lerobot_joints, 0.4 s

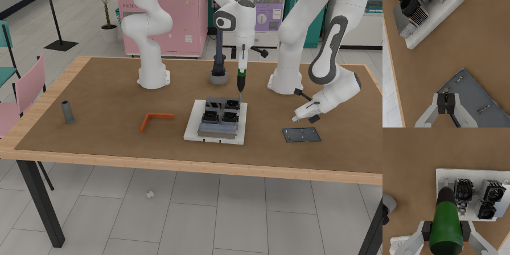R joints 21 8 43 127 -7 47 -21, 295 124 232, 0 0 -100, 100 0 0, 37. L joints -68 27 52 144 37 41 0, 473 362 84, -1 -72 -69, -76 45 -46, 2. Camera 1746 107 939, -80 -12 -59, -13 99 -3
{"right_j1.pos": 21.4, "right_j2.pos": 7.8, "right_j3.pos": 43.2, "right_j4.pos": 127.2, "right_j5.pos": -7.4, "right_j6.pos": 47.3, "right_j7.pos": -20.7, "right_grip.pos": 46, "left_j1.pos": -68.3, "left_j2.pos": 26.9, "left_j3.pos": 51.7, "left_j4.pos": 144.1, "left_j5.pos": 36.8, "left_j6.pos": 40.9, "left_j7.pos": 0.1, "left_grip.pos": 3}

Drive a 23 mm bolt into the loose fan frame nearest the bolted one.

{"right_j1.pos": 21.5, "right_j2.pos": 8.1, "right_j3.pos": 43.1, "right_j4.pos": 127.4, "right_j5.pos": -8.0, "right_j6.pos": 46.7, "right_j7.pos": -20.2, "right_grip.pos": 0, "left_j1.pos": -70.5, "left_j2.pos": 32.0, "left_j3.pos": 50.7, "left_j4.pos": 142.2, "left_j5.pos": 41.5, "left_j6.pos": 49.7, "left_j7.pos": 5.5, "left_grip.pos": 6}
